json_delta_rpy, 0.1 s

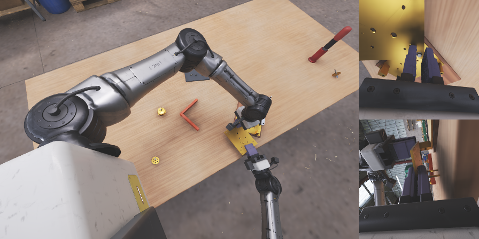R 533 11 39, 17 98 1, 0 1 -100, 3. L 558 126 57, 0 0 -100, 13 99 0, 12. Base. Head 62 68. Camera 187 50 700, 17 33 -93, 88 -47 0

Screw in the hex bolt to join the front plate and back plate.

{"right": {"grip": 0.00}, "left": {"position": {"x": -0.7, "y": 0.0, "z": 0.7}, "rotation": {"roll": 0.0, "pitch": -0.1, "yaw": 11.3}}}
